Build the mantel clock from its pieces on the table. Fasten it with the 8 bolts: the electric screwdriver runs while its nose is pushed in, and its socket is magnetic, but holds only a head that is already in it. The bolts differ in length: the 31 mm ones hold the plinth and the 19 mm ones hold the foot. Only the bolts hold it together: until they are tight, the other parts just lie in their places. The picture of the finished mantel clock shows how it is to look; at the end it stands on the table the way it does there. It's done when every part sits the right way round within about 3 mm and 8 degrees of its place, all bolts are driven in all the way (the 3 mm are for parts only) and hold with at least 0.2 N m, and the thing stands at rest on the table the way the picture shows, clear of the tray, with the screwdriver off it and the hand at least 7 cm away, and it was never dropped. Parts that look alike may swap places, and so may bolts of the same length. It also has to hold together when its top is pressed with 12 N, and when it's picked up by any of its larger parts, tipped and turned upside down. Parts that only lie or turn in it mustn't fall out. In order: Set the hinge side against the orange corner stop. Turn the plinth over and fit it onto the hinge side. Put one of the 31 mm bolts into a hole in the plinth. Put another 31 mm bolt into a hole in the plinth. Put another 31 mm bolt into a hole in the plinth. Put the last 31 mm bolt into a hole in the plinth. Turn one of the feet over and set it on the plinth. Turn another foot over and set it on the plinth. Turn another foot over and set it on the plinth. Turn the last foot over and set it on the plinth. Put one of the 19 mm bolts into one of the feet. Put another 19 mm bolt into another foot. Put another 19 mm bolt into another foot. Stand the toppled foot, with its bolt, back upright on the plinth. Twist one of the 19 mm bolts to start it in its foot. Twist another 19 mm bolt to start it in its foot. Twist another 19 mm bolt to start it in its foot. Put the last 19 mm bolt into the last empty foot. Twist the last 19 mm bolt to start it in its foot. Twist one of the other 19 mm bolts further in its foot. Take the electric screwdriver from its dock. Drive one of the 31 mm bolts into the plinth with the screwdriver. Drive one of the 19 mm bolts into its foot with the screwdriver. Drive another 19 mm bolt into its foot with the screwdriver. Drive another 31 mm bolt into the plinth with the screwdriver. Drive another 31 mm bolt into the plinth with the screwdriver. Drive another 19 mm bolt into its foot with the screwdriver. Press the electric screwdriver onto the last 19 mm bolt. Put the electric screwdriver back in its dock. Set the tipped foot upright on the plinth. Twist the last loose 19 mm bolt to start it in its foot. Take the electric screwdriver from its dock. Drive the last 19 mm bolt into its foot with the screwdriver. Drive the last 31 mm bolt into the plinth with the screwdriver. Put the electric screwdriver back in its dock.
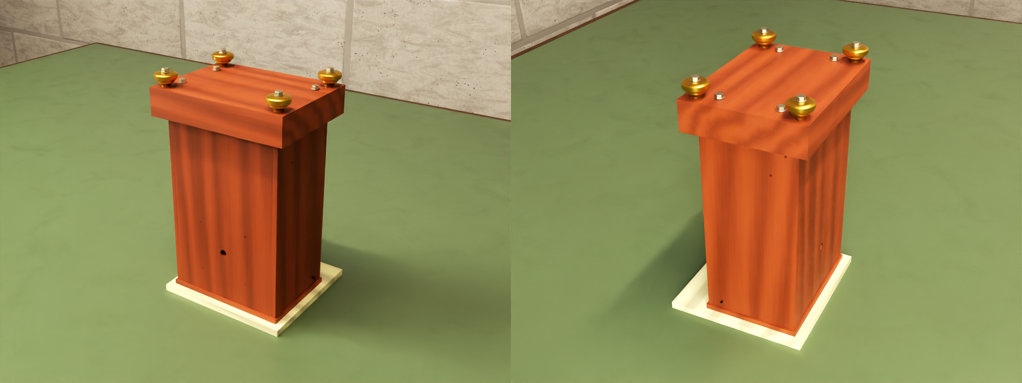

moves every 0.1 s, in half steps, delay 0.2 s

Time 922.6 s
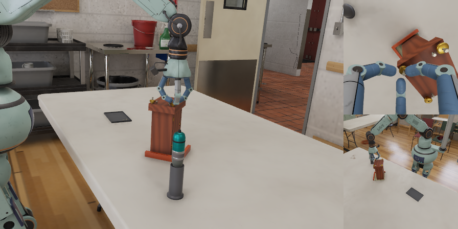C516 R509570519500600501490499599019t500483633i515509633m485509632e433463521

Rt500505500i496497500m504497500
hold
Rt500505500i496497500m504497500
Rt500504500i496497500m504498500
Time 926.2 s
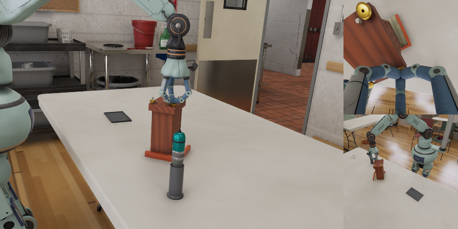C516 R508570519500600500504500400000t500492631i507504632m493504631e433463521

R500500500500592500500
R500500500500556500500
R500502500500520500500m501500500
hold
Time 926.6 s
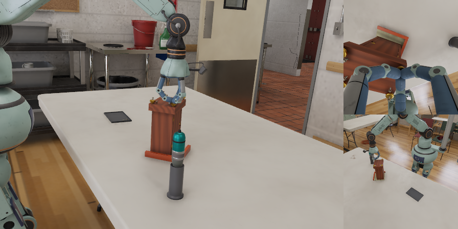C516 R508570519499600500445500416000t500492631i507504632m493504631e433463521

R501500502500500500500t500499500i501501500m499501500
Rt500496500i503502500m497502500
Rt500493500i506504500m494503500
Rt500493501i507504501m494504501
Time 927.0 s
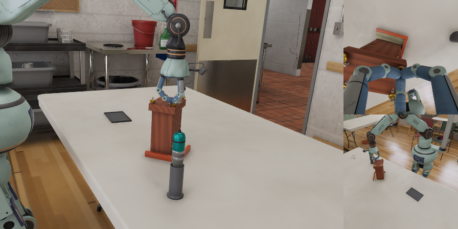C516 R508570520500600500444500417003t500490631i508505631m492504631e433463521

hold
Rm497502501
hold
R500498500
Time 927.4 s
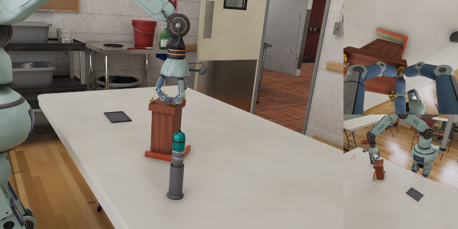C516 R508570520500600500444500417017t500484632i514508632m486508632e433463521

R500494500
R500488500
R500482500
R500476500
R502474499
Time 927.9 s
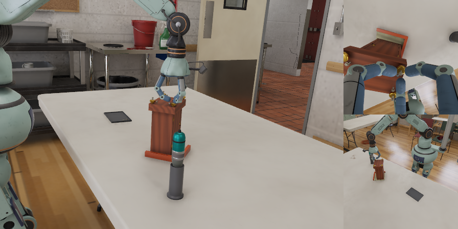C516 R508568520499600500444500417017t500484632i514509632m485508633e432462521

R502476499
R499480498
R500488500
R500496500
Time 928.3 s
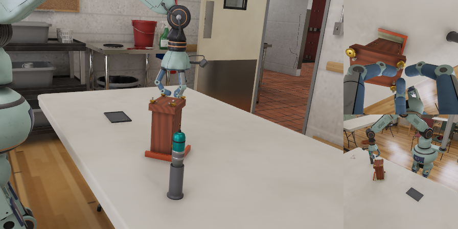C516 R508563520500600500444500417018t500484632i514509632m485508633e431460521

hold
hold
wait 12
R500500500500486500500
R501500502500454500500
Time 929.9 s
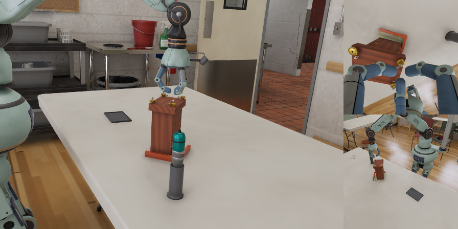C516 R508562519500600500444500417018t500484632i514509632m485508633e431460521

R501500502500428500500
R500500500500418500500
R500500500500416500500
R500500500500416500500
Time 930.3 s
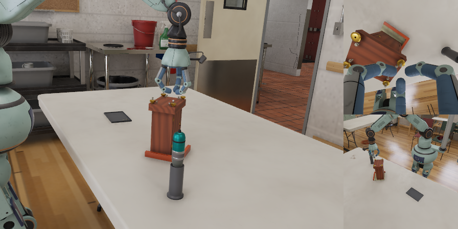C516 R508562520499600500488500401018t500484632i514509632m485508633e431460521

R501500502500418500500
R501502502500418500500
R502502499500416500500
R502500499500416500500
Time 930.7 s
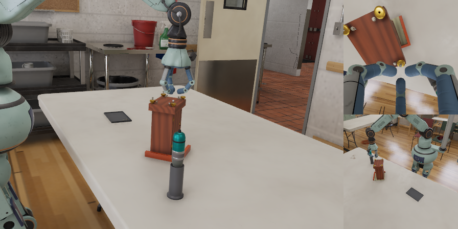C516 R508562520500600500549500413018t500484632i514509632m485508633e431460522

R500500500500418500500
R501502502500416500500
R503500501500418500500
R503500501500416500500
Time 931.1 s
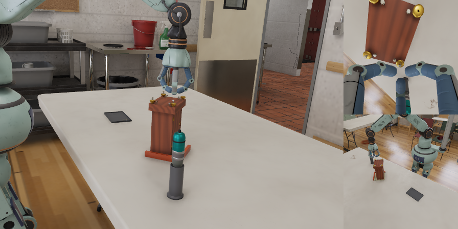C516 R508562520500600500592500460018t500484632i514509632m485508633e431460522

R500500500500416500500
R500502500500416500500
R500500500500416500500
R502500499500416500500
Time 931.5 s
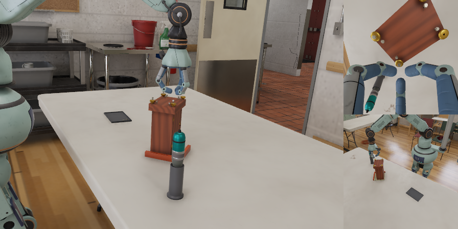C516 R509562520500600500597500523018t500484632i514509632m485508633e431460522

R502500499500418500500
R500502500500416500500
R501502502498416501500
R501500502498416501500
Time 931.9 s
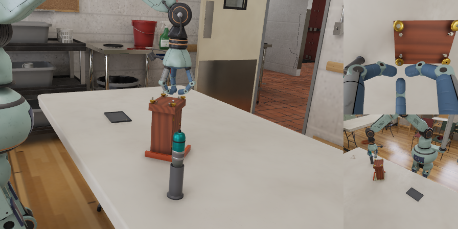C516 R509562520500600501564500576018t500484632i514509632m485508633e431460521

R501500502500416500500
R500500500500418500500
R500500500500430500500
R500500500500462500500
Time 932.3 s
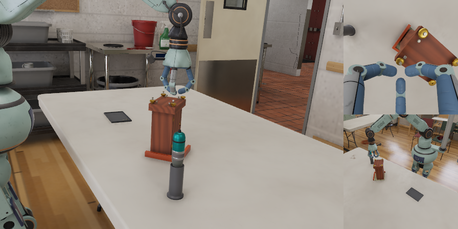C516 R509562520500600500506500600018t500484632i514509632m485508633e431461522

hold
hold
hold
hold
hold
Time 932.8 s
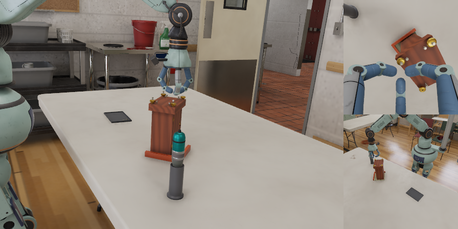C516 R509562520500600500490500599018t500484632i514509632m485508633e431461522

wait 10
R497510499
R495522498
R497528497
R498526496
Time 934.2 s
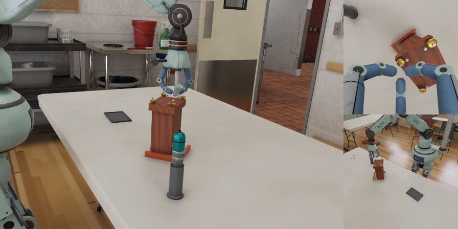C516 R509564520500600500490500599018t500484632i514509632m485508633e432461522

R499520498
R500516500
R498510501
R500504500
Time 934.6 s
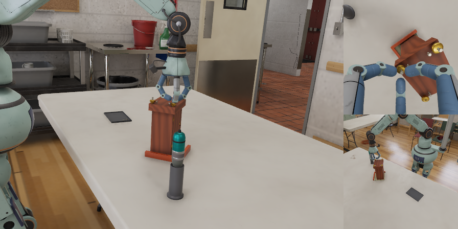C516 R508569519500600500490500599018t500484632i514509632m485508633e433463521

hold
Rt500505500i496498500m504498500
hold
Rt500505500i496497500m504497500
Rt500504500i496497500m504497500
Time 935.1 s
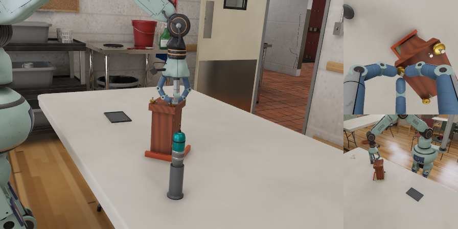C516 R508570519500600500490500599012t500487632i512507633m488507633e433463521

Rt500504500i496497500m504497500
Rt500504500i496498500m505498500
Rt500502500i500500499m505498500
R500502500t500501499i498499498m502499498
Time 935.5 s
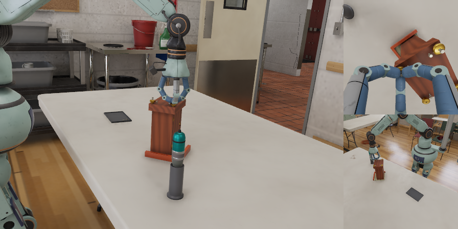C516 R508570519500600500490500599003t500491633i509505633m492504633e433463521

Ri497498498
Rt500502499i496498499m502499498
hold
Rt500501500
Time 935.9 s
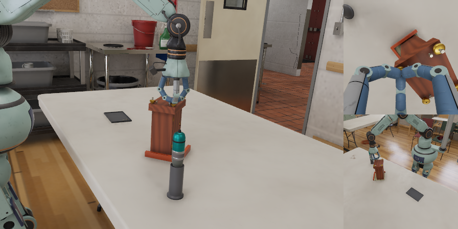C516 R508570519500600500490500599000t500492632i508504632m493504632e433463521

Ri498499499
hold
hold
hold
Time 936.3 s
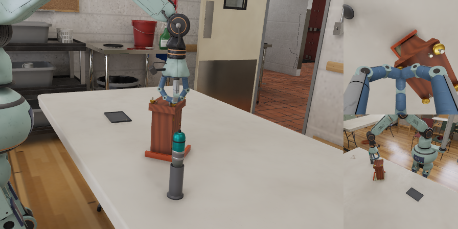C516 R508570519500600500490500599000t500493632i507504632m493504632e433463521

R500502500500506500500
R500500500500542500500
R500500500500580500500
R500502500500596500500
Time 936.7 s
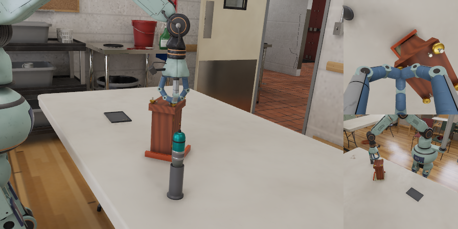C516 R508570519500600500504500600000t500493632i507504632m493504632e433463521

R500502500500600500500
R500500500500600500500
R502500499500602500500
R502500499500600500500
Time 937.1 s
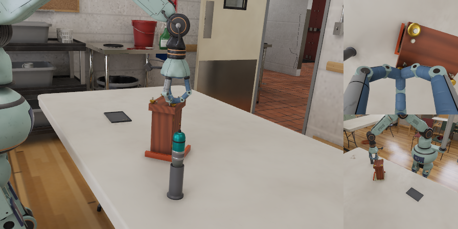C516 R508570519500600500571500570000t500493632i507504632m494503632e433463521

R500502500502600499500
R500500500502600499500
R500500500500602500500
R500502500500600500500
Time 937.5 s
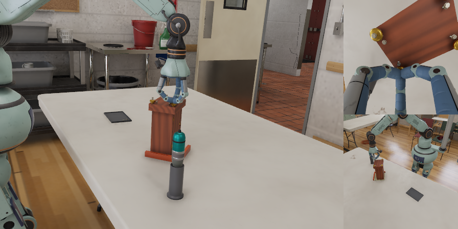C516 R508569519500600501600500502000t500493632i507504632m494503632e433463521

R500502500500598500500
R500500500500600500500
R500500500500600500500
R500502500500602500500
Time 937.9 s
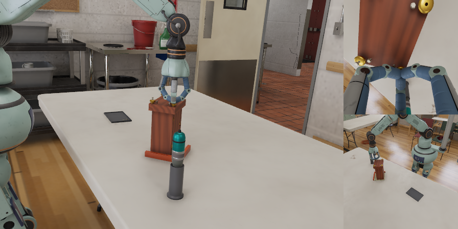C516 R508569519500600500573500432000t500493632i507504632m494503632e433463521

R500500500500602500500
R500500500500600500500
R500502500500600500500
R500502500500600500500
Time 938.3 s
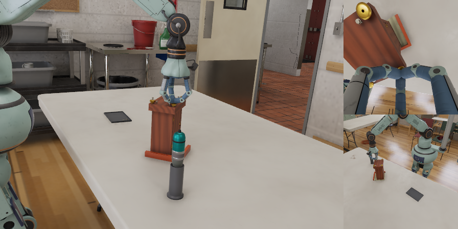C516 R508569519500600500504500400000t500493632i507504632m494503632e433463521

R500500500500594500500
R500500500500556500500
R500500500500520500500m501500499
Ri499500500
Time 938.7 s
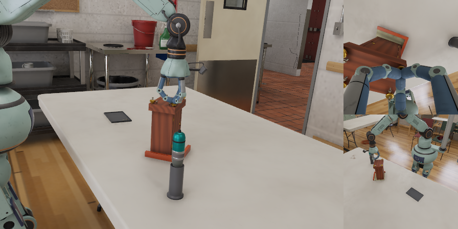C516 R508569519500600500445500416000t500493632i507504632m494503632e433463521

Rt500499500i501501500m499501500
Rt500496500i503502500m497502500
Rt500494500i505503500m495503500
Rt500491500i507504500m493504500
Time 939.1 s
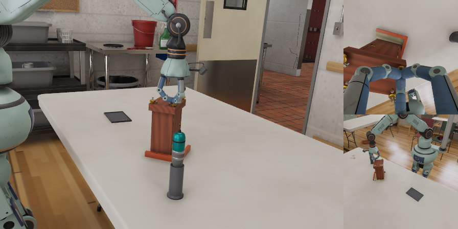C516 R508569519500600500444500417001t500492632i508505632m493504632e433463521

R500502500t500493501
Rt500496501
Rm498501501
hold
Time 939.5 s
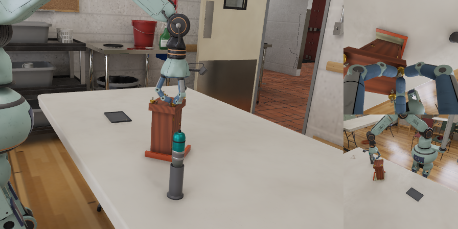C516 R508570519500600500444500417017t500483632i514509632m487508632e433463521

hold
R500496500
R500492500
R500488500
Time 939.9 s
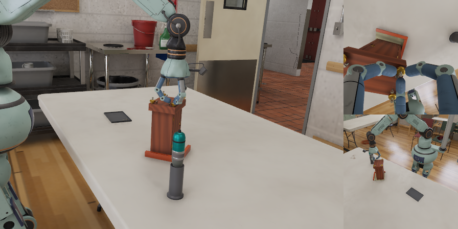C516 R508569519500600500444500417018t500483633i515509632m486508633e433463521

R500482500
R502478499
R502476499
R500476500
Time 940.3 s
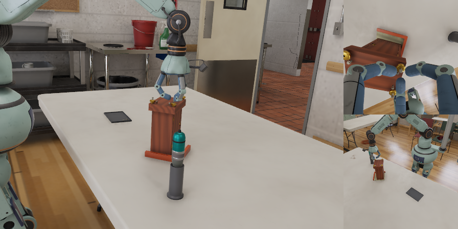C516 R508566519500600500444500417018t500483633i515509632m486508633e432461521

R500478500
R500488500
R500496500
hold
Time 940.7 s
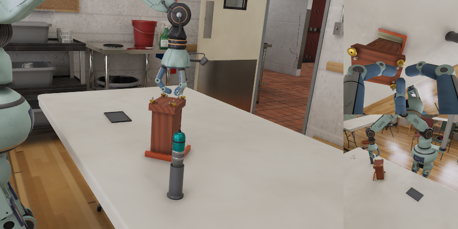C516 R508562519500600500444500417018t500483633i515509632m486508633e431460521

hold
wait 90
R500500500498492501500
R499500503498460501500
R498500505500428500500
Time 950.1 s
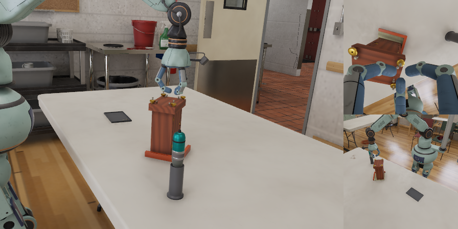C516 R508561519499600500445500417018t500483633i515509632m486508633e431460521

R499500507502416499500
R498500510500414500500
R496500515500414500500
R495500519500414500500
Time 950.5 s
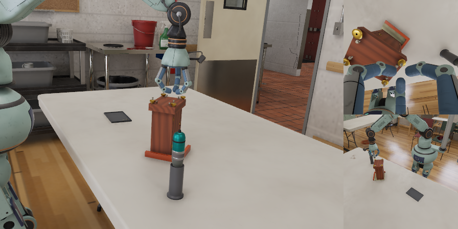C516 R508562521500600500494500400018t500483633i515509632m486508633e430459522

R494500522500414500500
R492500523500414500500
R492500527500414500500
R493500529500414500500
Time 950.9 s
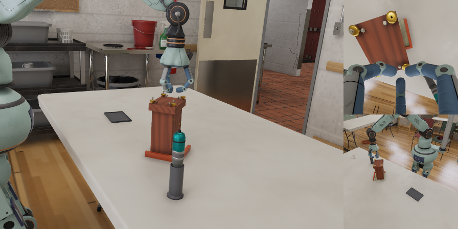C516 R507561525500600500557500418018t500483633i515509632m486508633e429458524

R493500529500414500500
R492502532501412502500
R492502532501414502500
R494500531500414500500
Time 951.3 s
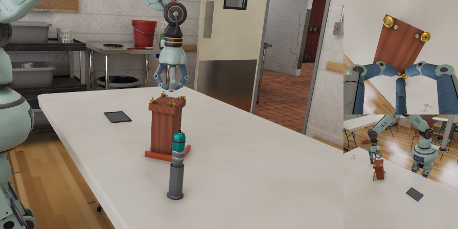C516 R505562531501600500595499470018t500483633i515509632m486508633e428457527

R492500532500414500500
R489500531500412500500
R491502530500414500500
R491502530501414502500
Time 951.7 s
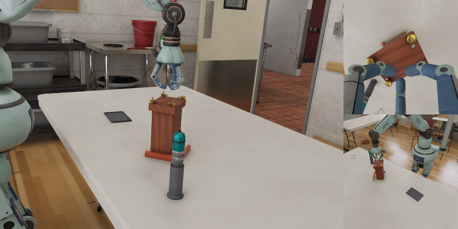C516 R503562538500600500594500535018t500483633i515509632m486508633e427457530

R491502530501414502500
R493502529500414500500
R493500525500412500500
R494500522500412500500
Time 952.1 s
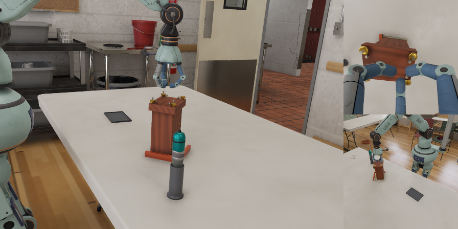C516 R501562545500600501553500585018t500483633i515509632m486508633e427457533

R495500519500414500500
R495502518500414500500
R496500515500414500500
R497498512500416500500
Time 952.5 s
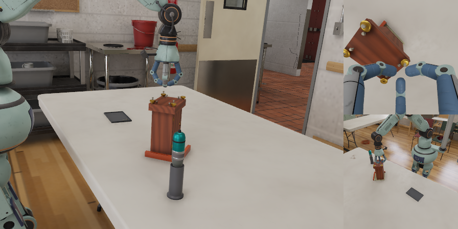C516 R500562550499600500488500599018t500483633i515509632m486508633e426456535

R497498508500414500500
R498500505500422500500
R499500503500454500500
hold
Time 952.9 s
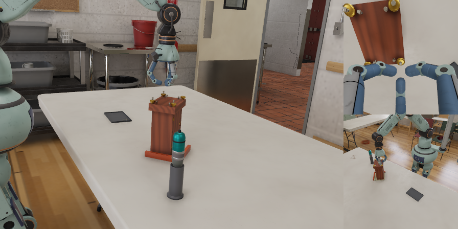C516 R499562552499600500431499572018t500483633i515509632m486508633e426456536

hold
hold
hold
hold
hold
